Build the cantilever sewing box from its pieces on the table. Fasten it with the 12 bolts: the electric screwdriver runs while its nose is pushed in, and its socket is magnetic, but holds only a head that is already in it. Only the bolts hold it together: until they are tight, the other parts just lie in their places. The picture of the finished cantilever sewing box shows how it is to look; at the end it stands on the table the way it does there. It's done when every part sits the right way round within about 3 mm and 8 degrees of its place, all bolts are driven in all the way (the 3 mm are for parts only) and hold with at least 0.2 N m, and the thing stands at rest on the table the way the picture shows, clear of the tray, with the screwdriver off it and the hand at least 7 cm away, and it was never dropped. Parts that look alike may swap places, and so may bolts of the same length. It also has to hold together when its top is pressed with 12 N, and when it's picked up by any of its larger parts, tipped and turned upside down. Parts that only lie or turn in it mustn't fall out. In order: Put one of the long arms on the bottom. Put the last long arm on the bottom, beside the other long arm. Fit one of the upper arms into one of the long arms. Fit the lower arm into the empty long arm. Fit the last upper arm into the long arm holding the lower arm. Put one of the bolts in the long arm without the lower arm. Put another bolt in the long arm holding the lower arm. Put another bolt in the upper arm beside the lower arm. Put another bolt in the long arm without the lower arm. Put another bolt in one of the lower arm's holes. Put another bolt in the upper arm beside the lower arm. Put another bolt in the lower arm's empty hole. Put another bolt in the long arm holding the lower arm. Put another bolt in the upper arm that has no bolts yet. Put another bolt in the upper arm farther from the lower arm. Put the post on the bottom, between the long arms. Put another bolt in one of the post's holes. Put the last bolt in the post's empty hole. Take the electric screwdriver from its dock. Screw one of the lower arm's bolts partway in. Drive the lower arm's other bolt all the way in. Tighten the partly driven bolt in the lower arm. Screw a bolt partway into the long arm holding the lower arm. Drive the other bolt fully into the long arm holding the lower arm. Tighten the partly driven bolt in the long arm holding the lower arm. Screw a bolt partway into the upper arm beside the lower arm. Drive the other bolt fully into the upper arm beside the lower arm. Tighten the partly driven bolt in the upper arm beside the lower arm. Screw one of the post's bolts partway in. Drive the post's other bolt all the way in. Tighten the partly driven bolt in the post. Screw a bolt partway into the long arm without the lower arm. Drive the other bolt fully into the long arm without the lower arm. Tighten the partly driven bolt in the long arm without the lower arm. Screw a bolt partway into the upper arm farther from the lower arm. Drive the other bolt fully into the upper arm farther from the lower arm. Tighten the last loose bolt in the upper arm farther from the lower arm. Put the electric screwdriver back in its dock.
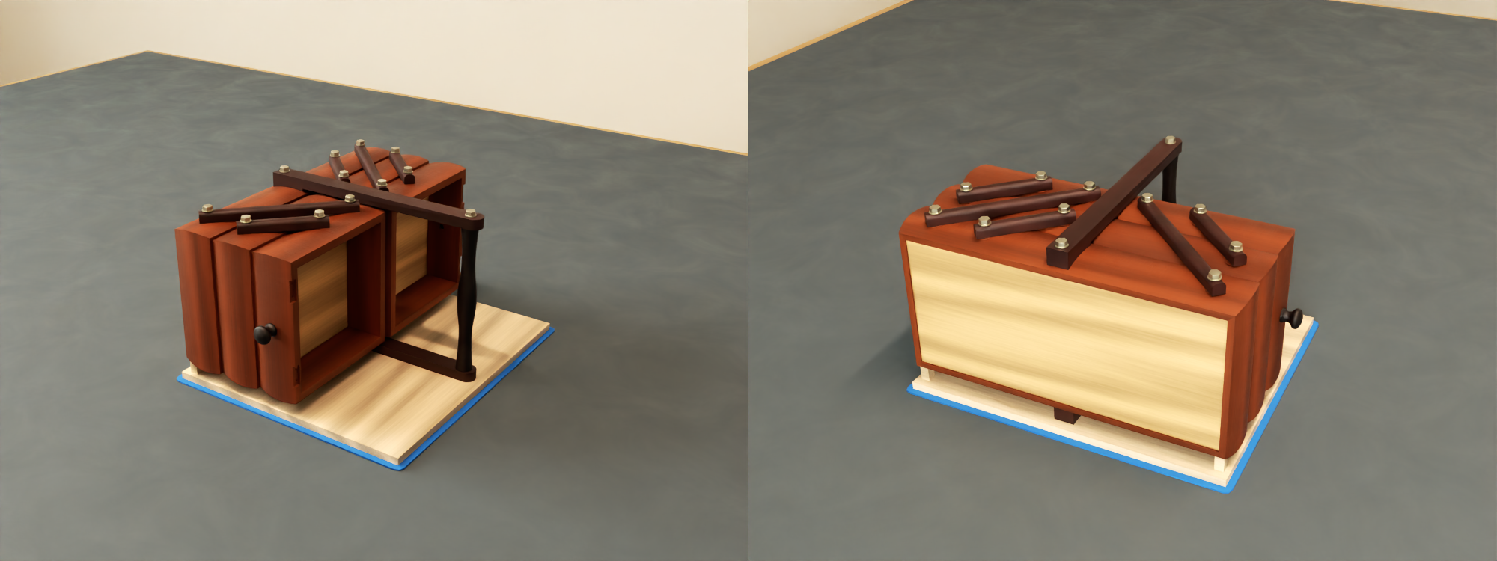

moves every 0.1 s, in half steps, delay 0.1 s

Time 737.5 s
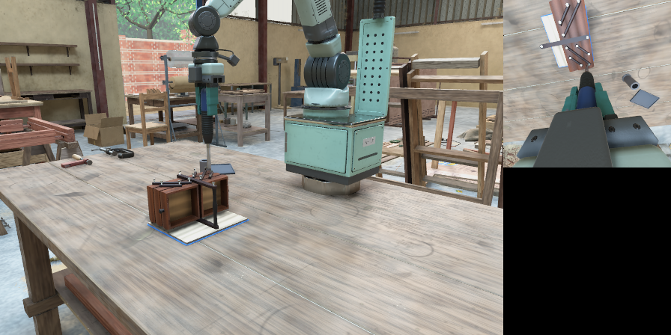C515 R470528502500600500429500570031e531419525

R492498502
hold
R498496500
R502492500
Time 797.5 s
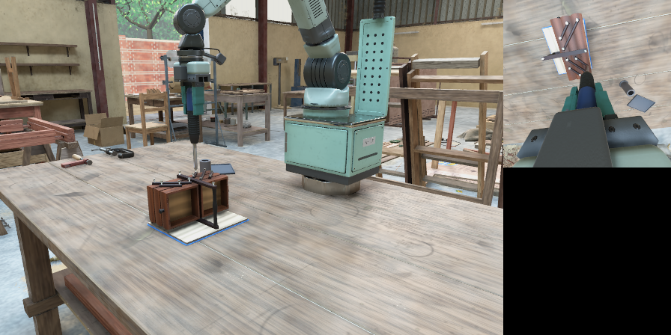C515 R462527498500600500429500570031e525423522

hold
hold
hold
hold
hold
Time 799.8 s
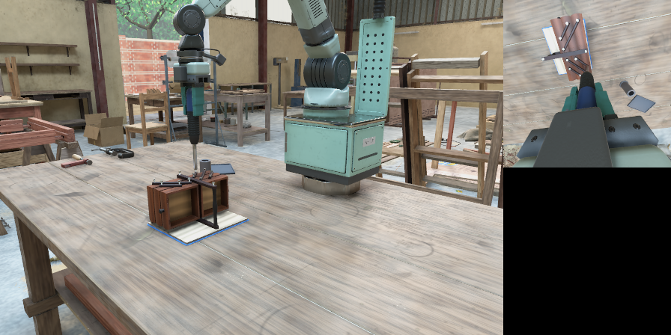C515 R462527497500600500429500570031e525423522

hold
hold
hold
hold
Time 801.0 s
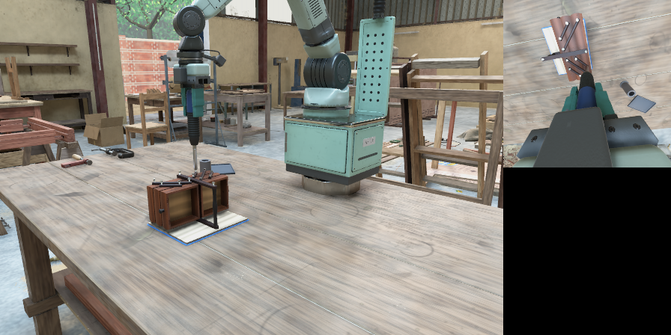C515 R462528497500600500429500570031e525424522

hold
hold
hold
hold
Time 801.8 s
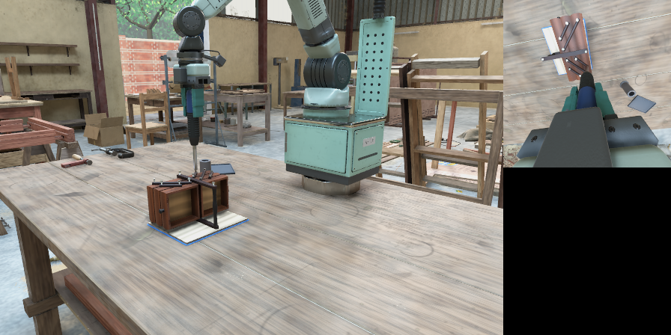C515 R462528497500600500429500570031e525424522

hold
hold
hold
R500506500
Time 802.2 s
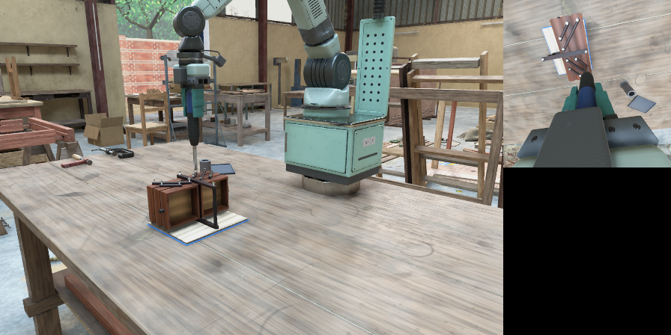C515 R462528497500600500429500570031e525424522

hold
R500502500
R500498500
hold
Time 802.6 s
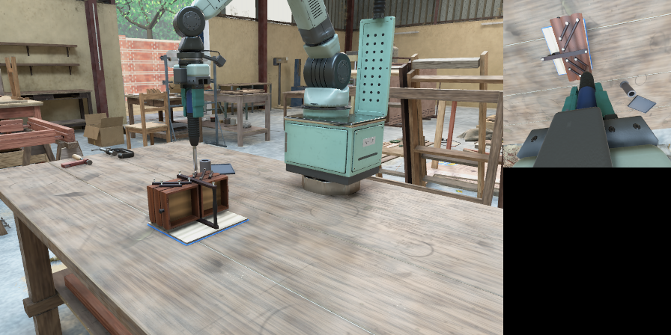C515 R462528497500600500429500570031e525424522

hold
hold
hold
hold
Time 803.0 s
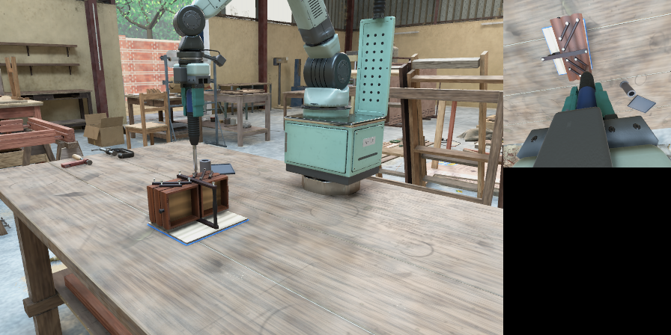C515 R462528497500600500429500570031e525423522

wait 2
R500500500
R500496500
R500494500
R500492498
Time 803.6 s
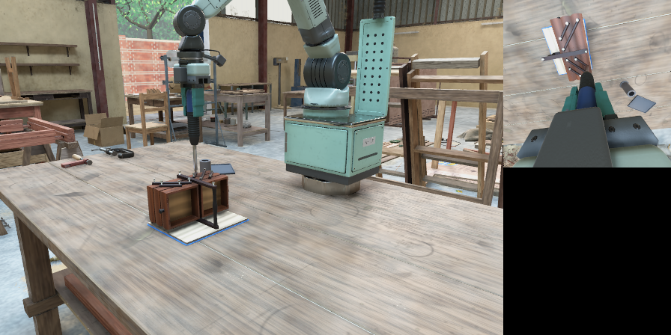C515 R462528497500600500429500570031e525423522

R500490498
hold
hold
hold
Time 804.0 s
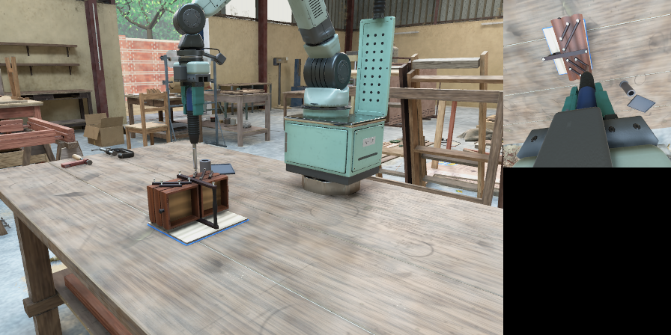C515 R462527497500600500428500570031e525423522

hold
hold
hold
hold
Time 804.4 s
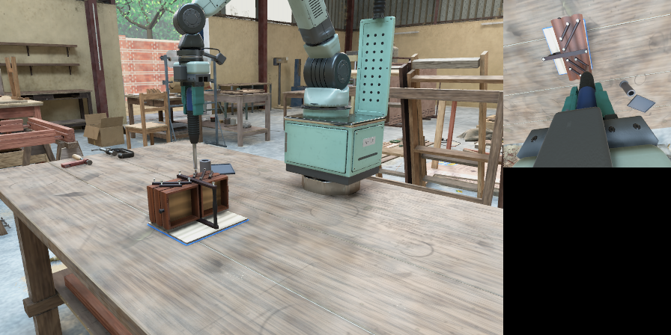C515 R462527497500600500429500570031e525423522

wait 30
R500496498
R502490491
R508488482
R511490469
R510496465
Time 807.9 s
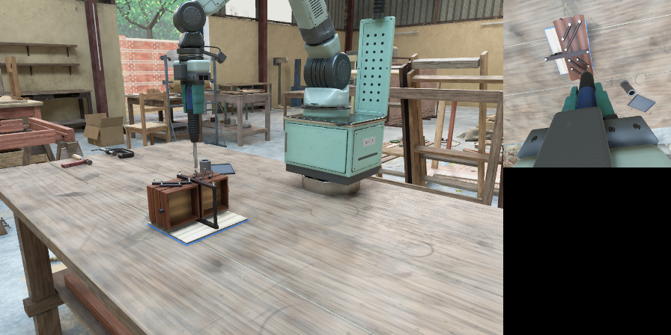C515 R463525495500600500429500570031e526423522

R510498467
R508498475
R506498480
R502500489
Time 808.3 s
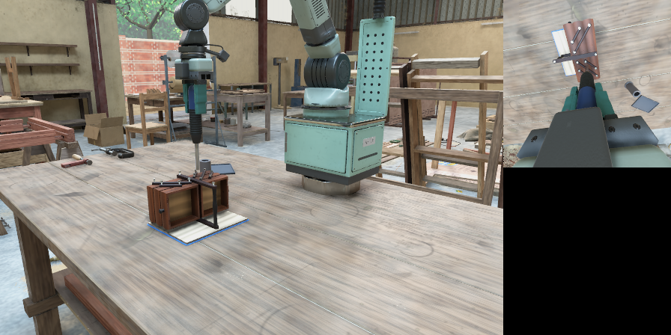C515 R465525488500600500429500570031e527424519

R501504496
R500508500
R500510500
R500508500
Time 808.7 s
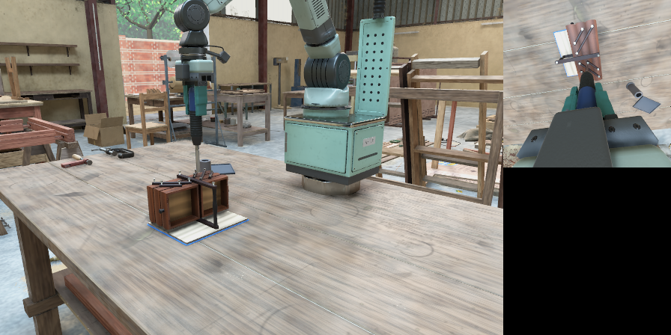C515 R465526487500600500428500570031e527424518

R498504499
R494500499
R492498500
R494498499
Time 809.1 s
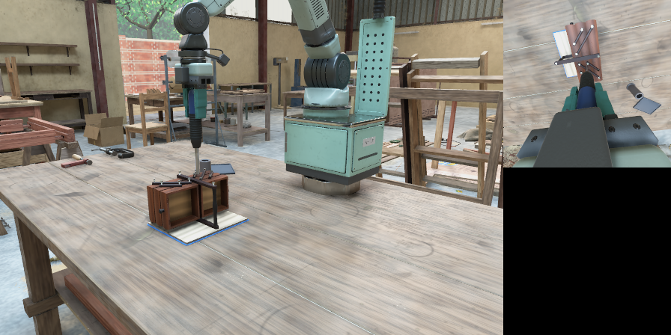C515 R465528487500600500429500570031e526425518

hold
R500496500
R502492500
R502488500
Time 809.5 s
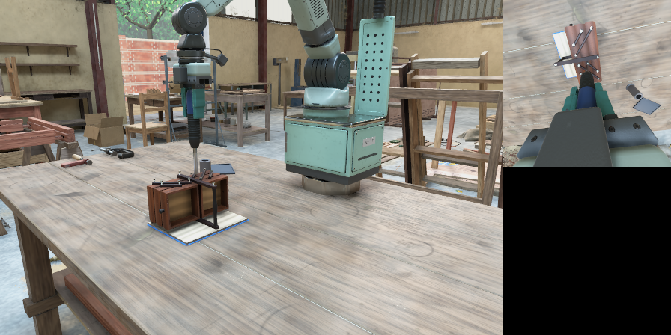C515 R464527487500600500429500570031e526425518

R502486501
R502488500
R498492492
R492496485
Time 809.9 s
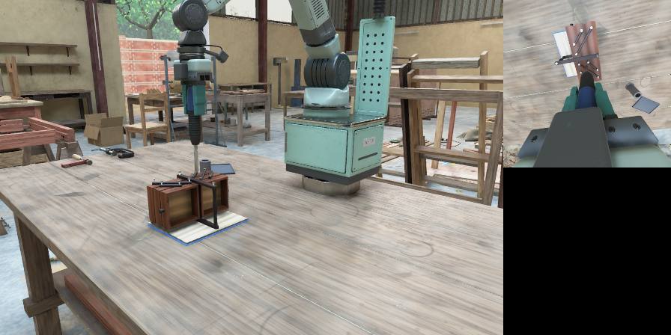C515 R464525487500600500428500570031e527424518

R492498483
R492498485
R495498489
R496498493
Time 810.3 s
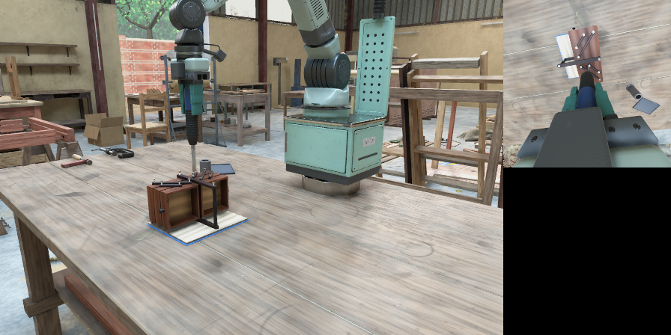C515 R463525484500600500429500570031e526426517

hold
hold
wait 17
R499498504
R498500507
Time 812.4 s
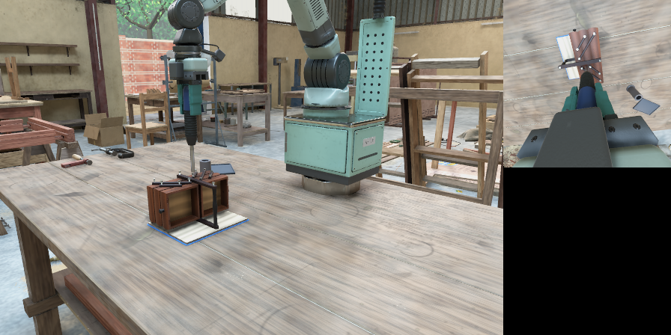C515 R462525483500600500428500570031e525426516

R496500509
R498500509
R498500509
R498500509
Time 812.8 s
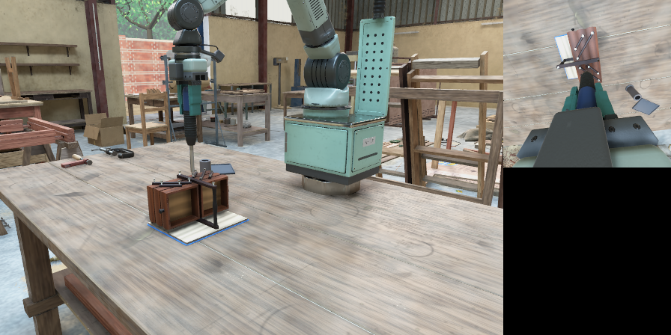C515 R462525485500600500428500570031e525426517

R498498509
R499498504
R500500502
R500502500
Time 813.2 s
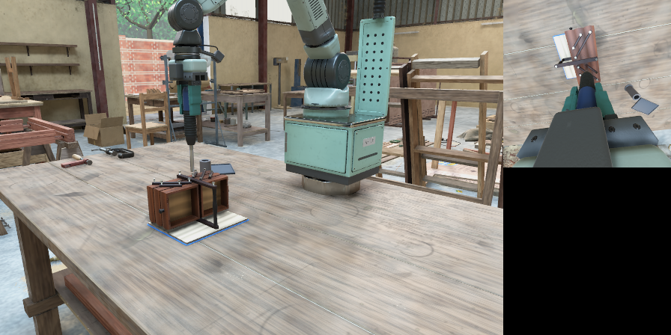C515 R461526486500600500429500570031e525426517

R500502500
R500502500
hold
R500500500
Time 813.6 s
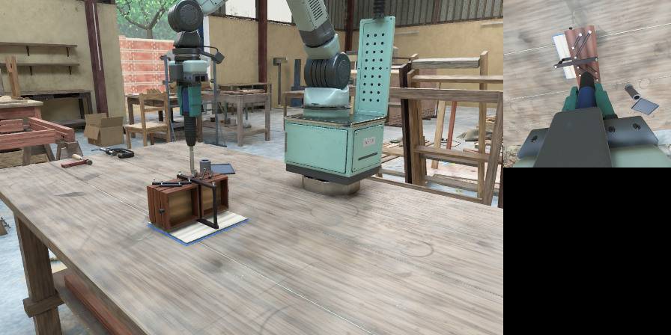C515 R461526486500600500429500570031e524426517

R500500500
R500502500
R500502500
R500502500
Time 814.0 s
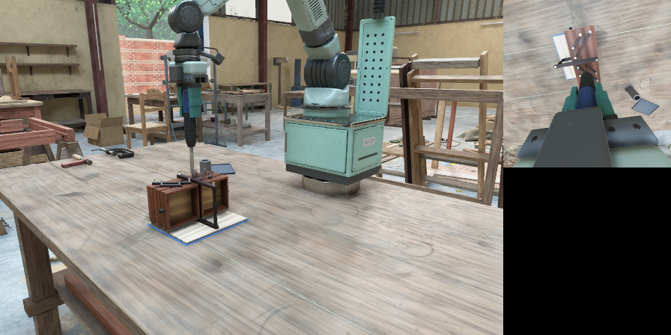C515 R461527486500600500429500570031e524426517

hold
R500498500500500500500
hold
hold
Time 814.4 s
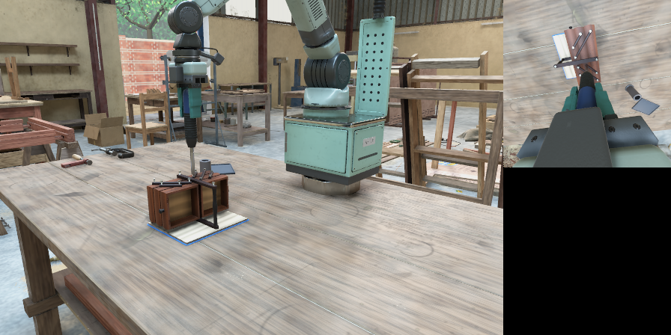C515 R462527486500600500428500570031e524426517

hold
hold
hold
hold
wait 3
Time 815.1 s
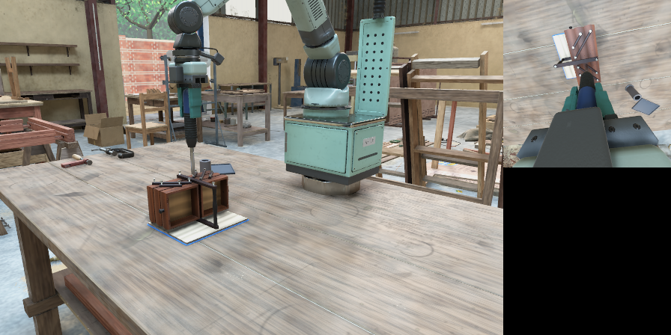C515 R462527486500600500428500570031e524426517

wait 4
R502498500
R502498501499500502500
hold
R500500500500500500500
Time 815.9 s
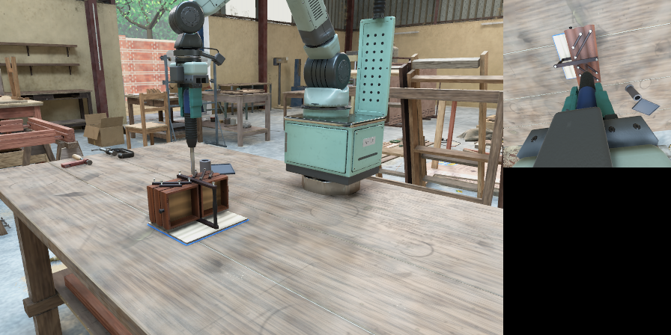C515 R462527486499600499429500570031e524426517

hold
hold
hold
hold
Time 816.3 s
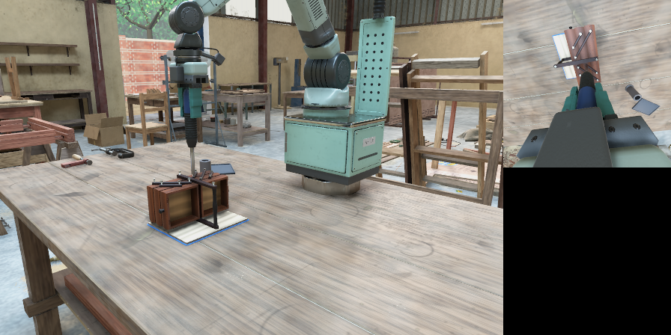C515 R462527486500600500429500570031e524426517

hold
hold
hold
hold
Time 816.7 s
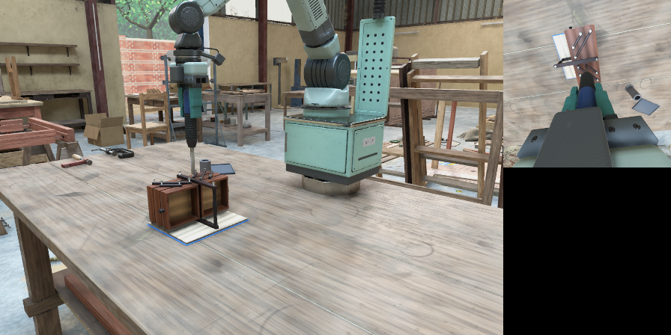C515 R462527486500600500429500570031e524426517

R500500502
R499500502
R498500500
R498500499
hold
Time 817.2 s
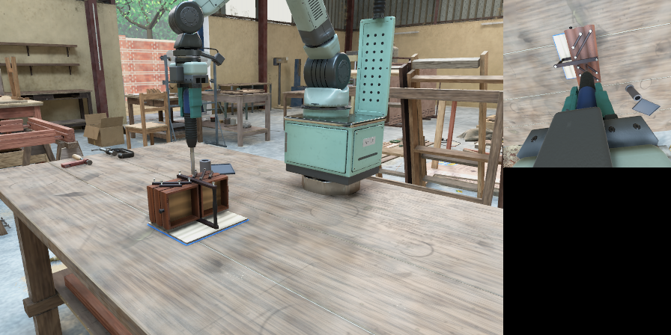C515 R462527486500600499428501570031e524426517

R500500498
R501500498
hold
R504500499
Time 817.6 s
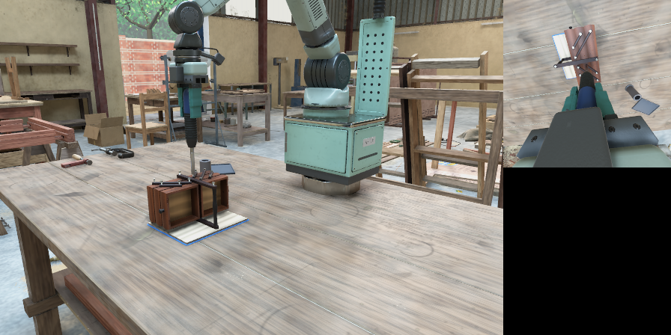C515 R462527486500600500429500570031e524426517

R502500501
hold
R500500502
R499500502
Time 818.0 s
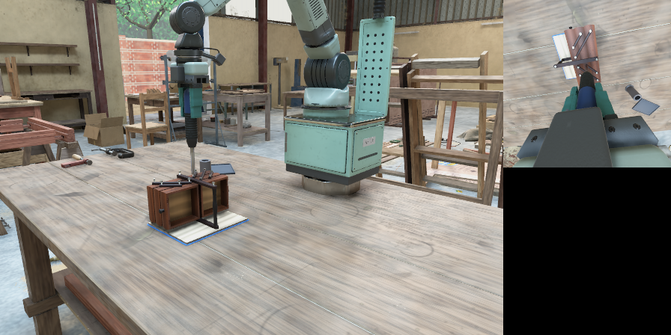C515 R462527486499600500429500570031e525426517

R498500500
hold
R500500498
hold
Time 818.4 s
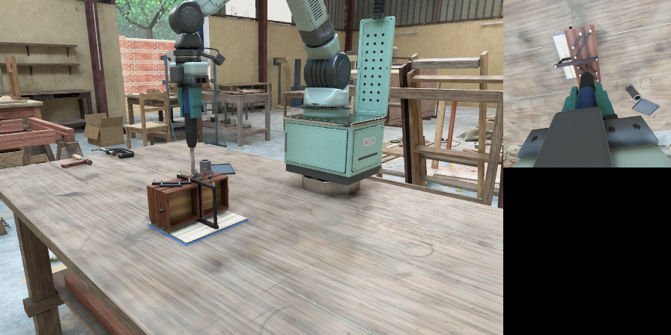C515 R462527486500600500428500570031e524426517

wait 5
R500502500
R500504500
R500506500
R500510500
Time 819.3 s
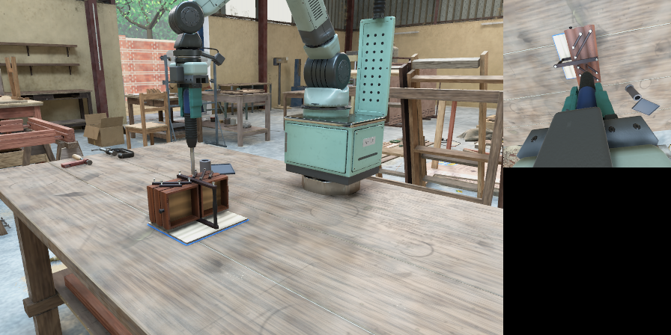C515 R462527486500600500429500570031e524426517

R500510500
hold
hold
hold
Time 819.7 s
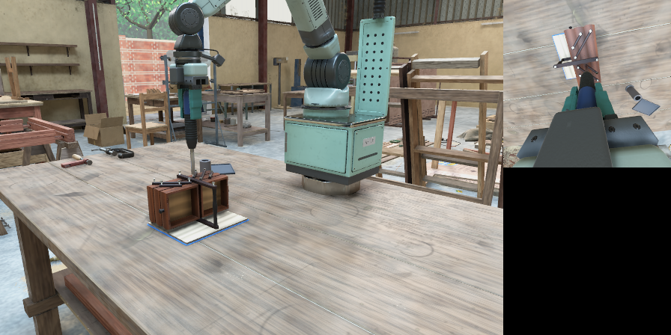C515 R462528486500600500428500570031e524426517

hold
hold
hold
hold
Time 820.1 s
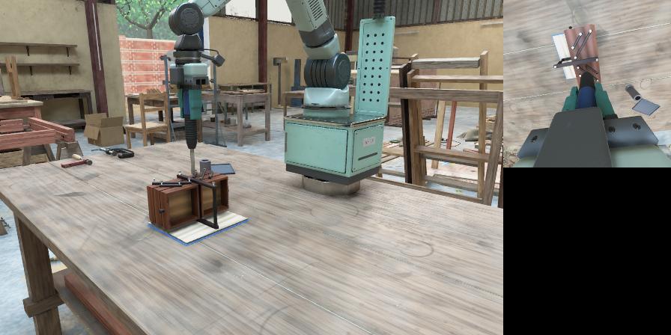C515 R462528486500600500429500570031e524426517

hold
R500506500
hold
hold
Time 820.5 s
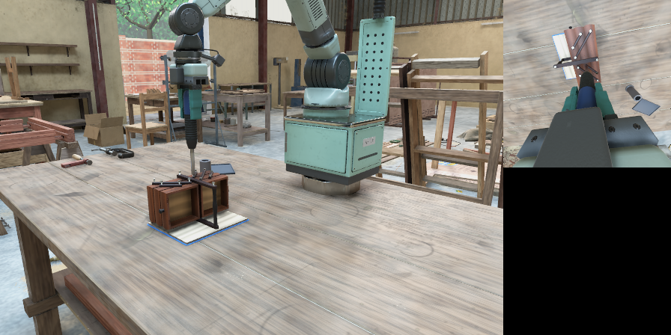C515 R462528486500600500428500570031e524426517

R500506500
hold
hold
hold
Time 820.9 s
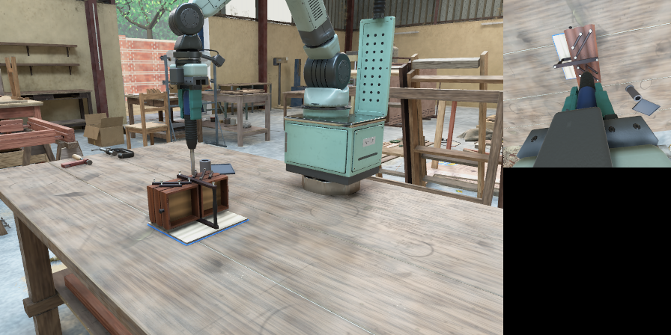C515 R462528486500600500428500570031e524426517

R500504500
R500500500
R500498500
hold
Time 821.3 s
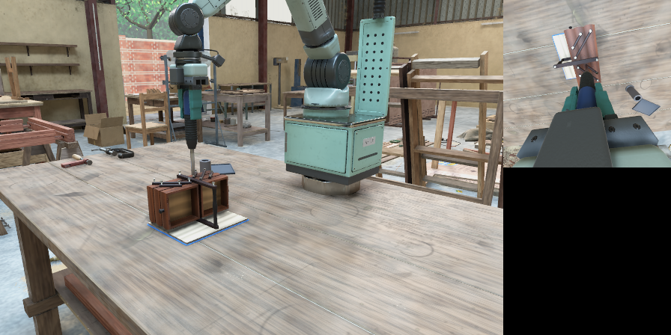C515 R462528486500600500428500570031e524426517

hold
R500500500
hold
hold
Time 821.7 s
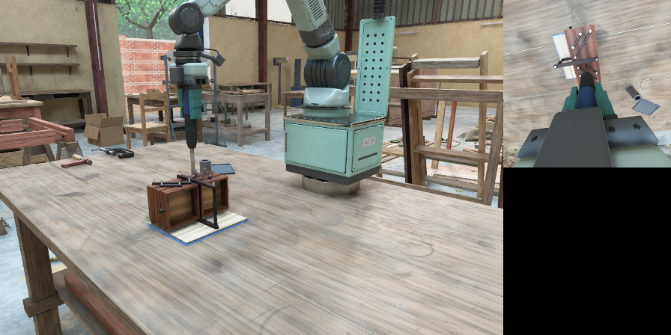C515 R462528486500600500429500570031e524426517

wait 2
R500502500
R500506500
R500508500
R500510500
hold
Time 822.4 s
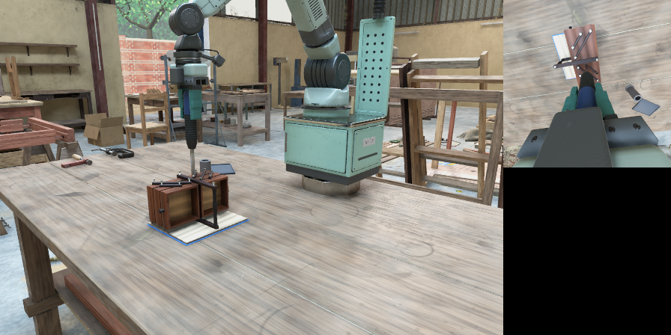C515 R462528486500600500429500570031e524426517

hold
hold
hold
R500506500
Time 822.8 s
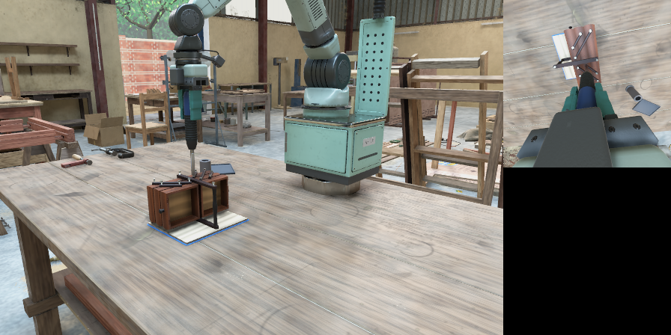C515 R462528486500600500428500570031e524426517

R500508500
hold
hold
hold
